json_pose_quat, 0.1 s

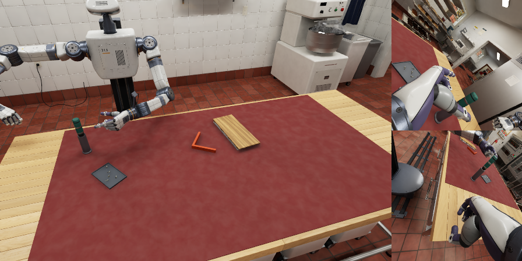R 382 -571 94, -6 -1 -100, 37 93 -4, 17, tips 17 24 107, 17 70 108, 7 43 74, -10 40 66, -21 39 60. L 617 -87 196, -17 -98 -1, -98 17 0, 72, tips 15 12 123, 15 -106 124, 6 -43 74, -10 -40 66, -21 -39 59. Base. Camera 1658 126 833, -78 20 -59, 25 97 0
{"right": {"position": [0.382, -0.571, 0.094], "rotation": [0.029, -0.188, -0.982, 0.013], "gripper": 0.017, "thumb": [0.017, 0.024, 0.107], "index": [0.017, 0.070, 0.108], "middle": [0.007, 0.043, 0.074], "ring": [-0.010, 0.040, 0.066], "little": [-0.021, 0.039, 0.060]}, "left": {"position": [0.617, -0.087, 0.196], "rotation": [0.539, 0.454, -0.544, 0.455], "gripper": 0.072, "thumb": [0.015, 0.012, 0.123], "index": [0.015, -0.106, 0.124], "middle": [0.006, -0.043, 0.074], "ring": [-0.010, -0.040, 0.066], "little": [-0.021, -0.039, 0.059]}, "base": [0.000, 0.000, 0.000]}

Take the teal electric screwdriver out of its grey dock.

{"right": {"ring": [-0.010, 0.041, 0.066], "little": [-0.021, 0.039, 0.059]}, "left": {"position": [0.615, -0.112, 0.189], "rotation": [0.538, 0.456, -0.543, 0.456], "thumb": [0.015, 0.013, 0.123]}}
